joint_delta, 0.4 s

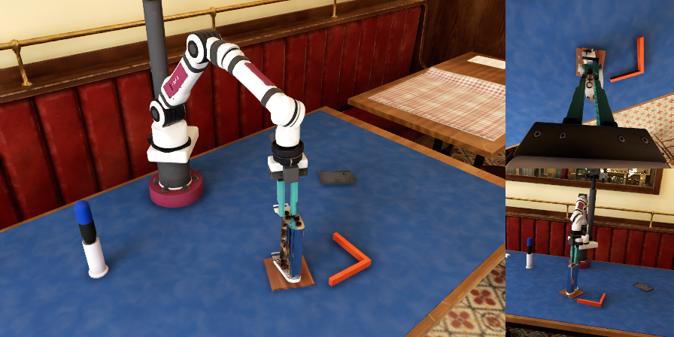R joints 42 36 77 -21 76 11, 358 -319 193, 4 -3 -100, 97 26 3, 16. Camera 354 -1134 804, -8 85 -52, 100 9 0

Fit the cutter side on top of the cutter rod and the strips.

R500495490493519493500
